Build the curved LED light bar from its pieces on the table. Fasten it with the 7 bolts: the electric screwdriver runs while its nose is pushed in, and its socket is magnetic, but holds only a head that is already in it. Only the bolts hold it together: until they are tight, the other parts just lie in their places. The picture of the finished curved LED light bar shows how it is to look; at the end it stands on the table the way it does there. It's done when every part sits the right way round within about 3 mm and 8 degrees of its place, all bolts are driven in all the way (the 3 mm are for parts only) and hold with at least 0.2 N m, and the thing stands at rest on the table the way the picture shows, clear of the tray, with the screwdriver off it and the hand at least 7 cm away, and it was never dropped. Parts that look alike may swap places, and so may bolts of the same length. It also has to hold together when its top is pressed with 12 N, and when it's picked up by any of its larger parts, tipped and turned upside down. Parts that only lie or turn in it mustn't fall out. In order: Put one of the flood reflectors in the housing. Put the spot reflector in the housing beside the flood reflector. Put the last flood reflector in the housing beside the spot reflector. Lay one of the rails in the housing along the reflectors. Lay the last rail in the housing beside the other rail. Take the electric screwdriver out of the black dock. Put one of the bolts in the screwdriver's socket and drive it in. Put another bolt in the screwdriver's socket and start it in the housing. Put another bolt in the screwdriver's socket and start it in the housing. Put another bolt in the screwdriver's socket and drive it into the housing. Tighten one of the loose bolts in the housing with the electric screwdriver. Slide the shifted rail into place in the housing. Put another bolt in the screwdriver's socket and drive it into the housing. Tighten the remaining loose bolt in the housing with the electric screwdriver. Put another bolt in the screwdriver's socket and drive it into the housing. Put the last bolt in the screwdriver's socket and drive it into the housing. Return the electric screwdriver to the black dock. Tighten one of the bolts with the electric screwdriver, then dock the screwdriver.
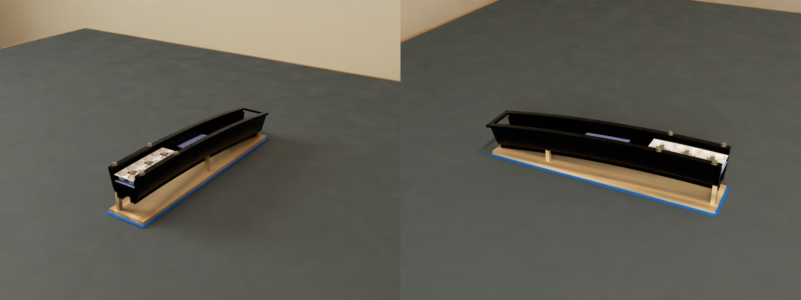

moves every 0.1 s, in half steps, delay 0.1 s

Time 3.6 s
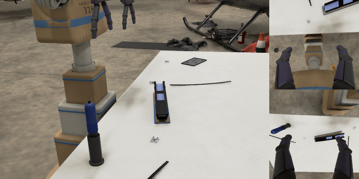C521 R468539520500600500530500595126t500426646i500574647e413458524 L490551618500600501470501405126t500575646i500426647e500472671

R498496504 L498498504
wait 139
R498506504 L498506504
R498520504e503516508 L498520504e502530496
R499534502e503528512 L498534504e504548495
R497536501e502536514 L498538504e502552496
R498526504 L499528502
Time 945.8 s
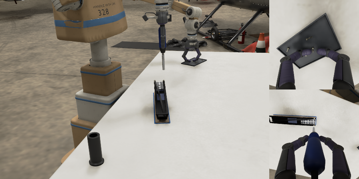C521 R527571588499600496504504600026t500478646i500521646e473489587 L581631707501600500404501472013t500515630i500486630e550540745

Lt500499500i500499501
L496500500t500498499i500502499
L494500499499500502500t500497498i500505497
L494500499t500497499i500505498
L492500499
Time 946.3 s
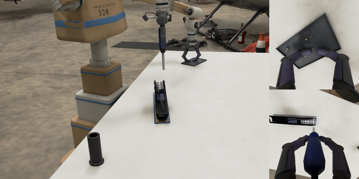C521 R527571588499600496504504600026t500478646i500521646e473490587 L581631707500600500404500472007t500513629i500489629e550541745

Li500502500
L497496501t500499500i500502500
Lt500499500
Lt500498500i500502500
hold
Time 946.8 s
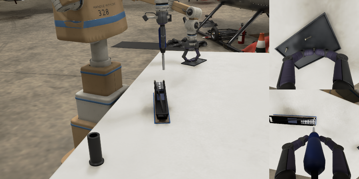C521 R527571588499600496504504600026t500478646i500521646e473490587 L581631707500600500404500472001t500510628i500492628e550542745

hold
Lt500503502i500496502
hold
Lt500504502i500496502
Lt500503502i500497502
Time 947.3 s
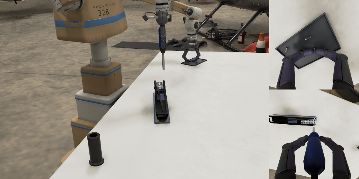C521 R527571588499600496505504600026t500478646i500521646e473490587 L581631707500600500404500472004t500511629i500490629e550542745

Li500497502
L495498498t500502502i500497502
L492498499501500498500t500502502
L492500499i500497502
Lt500499500i500502500
L494500499t500497498i500506497
hold
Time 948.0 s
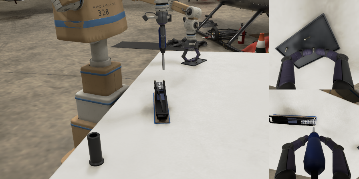C521 R527571588499600496504504600026t500478646i500521646e473490587 L580631706501600500404501472007t500512630i500488631e550542745

Lt500497499
L496498500
L496498500i500501500
L497500501t500499500i500502500
hold
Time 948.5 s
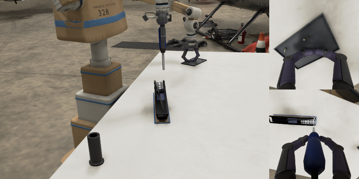C521 R527571588499600496505504600026t500478646i500521646e473490587 L580631706501600500404501472000t500508628i500493628e550542745

hold
Lt500499500
hold
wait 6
Ri500476490 Li500502499e487534490
hold
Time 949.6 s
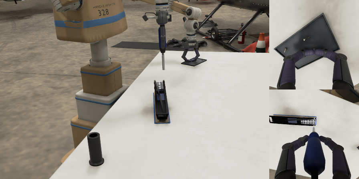C521 R527571588499600496504504600026t500478646i500521646e473490587 L580631706501600500404501472000t500508628i500493628e550542745

L493500501
Lt500498500i500503499
Lt500496499i500506497
hold
Li500507497
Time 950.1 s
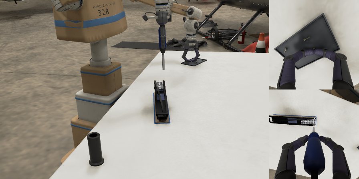C521 R527571588499600496505504600026t500478646i500521646e473490587 L580631706501600500404501472000t500507628i500493629e548546745

hold
hold
Li500507496
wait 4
Le497510492
hold
hold
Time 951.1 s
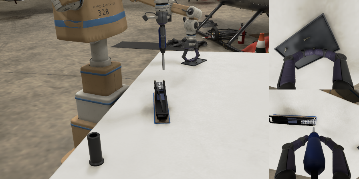C521 R527571588499600496504504600026t500478646i500521646e473490587 L580631706501600500404501472000t500507628i500493629e548547745

hold
hold
Lt500492496i500514491
Lt500487492i500521485
L496498500t500487491i500522483
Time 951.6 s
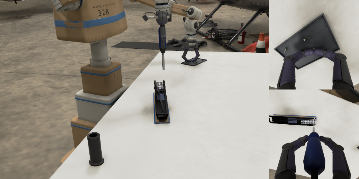C521 R527571588499600496504504600026t500478646i500521646e473490587 L580631706501600500404501472000t500507628i500493629e547547745

L497496501t500486491
L497492501t500487492i500522484
L495488502t500490494i500519486
L496482500t500491495i500516489e507486499
L494476499i500515490
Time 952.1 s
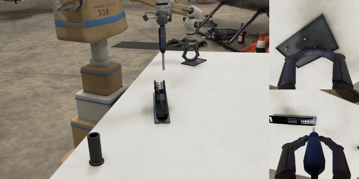C521 R527571588499600496504505600026t500478646i500521646e473490587 L580630706501600500404501472000t500505628i500496628e548547745

L495478498t500490494i500516489e508480497
L498502499t500490493i500517488e500502491
Lt500489493i500518487
Lt500489492i500519486
Lt500488492
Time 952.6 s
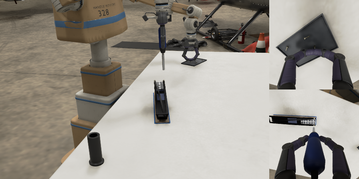C521 R527571588499600496504504600026t500478646i500521646e473490587 L580629706501600500404501472000t500504628i500496629e548545746

Lt500487491i500520485
Li500521484
Lt500487490i500522483
Lt500486489i500523482
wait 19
Lt500488491i500519485
Lt500497497i500508494
Lt500505501i500496500
Lt500507501i500493501
hold
Lt500503501
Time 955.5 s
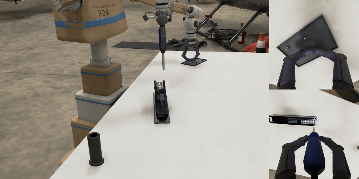C521 R527571588499600496504504600026t500478646i500521646e473490587 L580629706501600500404501472002t500510629i500491630e548545746

hold
Lt500502500i500498500
Lt500505500i500495500
hold
hold
hold
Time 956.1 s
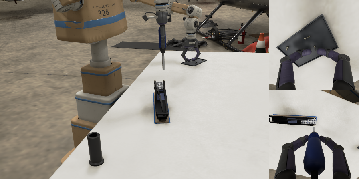C521 R527571588499600496504504600026t500478646i500521646e473490587 L580629706501600500404501472015t500516630i500484631e548545746

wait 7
Rt500515495
hold
hold
L497494501
L498486499
L498480499e506484496
